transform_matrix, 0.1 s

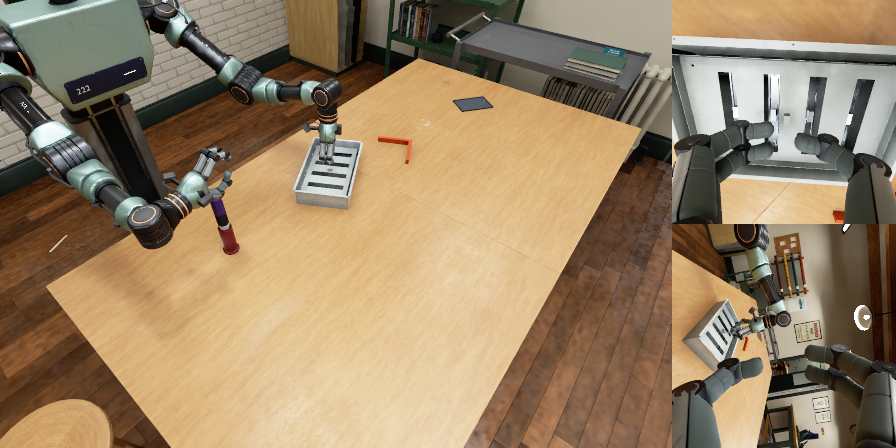R 636 16 313, -16 99 3, 13 -1 99, 40, tips 0 -29 129, 12 28 131, -12 28 131. L 602 408 85, 3 -3 -100, -50 86 -4, 20, tips 0 19 130, 12 -18 131, -12 -18 131. Base. Camera 1318 -374 877, -46 52 -72, 76 65 -1
right matrix: -0.978 0.135 -0.161 0.636 -0.164 -0.011 0.986 0.016 0.131 0.991 0.033 0.313; gripper: 0.040; thumb: 0.000 -0.029 0.129; index: 0.012 0.028 0.131; middle: -0.012 0.028 0.131
left matrix: -0.864 -0.503 0.032 0.602 -0.504 0.863 -0.026 0.408 -0.014 -0.038 -0.999 0.085; gripper: 0.020; thumb: 0.000 0.019 0.130; index: 0.012 -0.018 0.131; middle: -0.012 -0.018 0.131
base: 0.000 0.000 0.000

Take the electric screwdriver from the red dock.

right gripper: 0.041; index: 0.012 0.028 0.130
left matrix: -0.863 -0.504 0.029 0.602 -0.505 0.863 -0.027 0.408 -0.012 -0.038 -0.999 0.092; middle: -0.012 -0.017 0.131
base: 0.000 0.000 -0.001
